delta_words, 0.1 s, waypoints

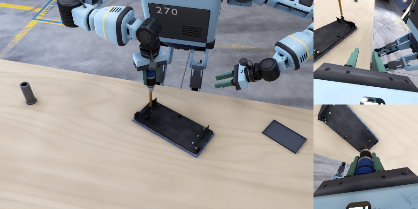R -20 745 840, 1 100 -1, -94 0 -35, 36. L 266 843 940, -86 48 20, 22 0 97, 40. Base. Camera 959, 0 72 69, 100 -1 0

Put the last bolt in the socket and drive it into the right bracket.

R left 43 down 11 near 16 tipright 1 close 36 L right 0 tipaway 0 B500500500
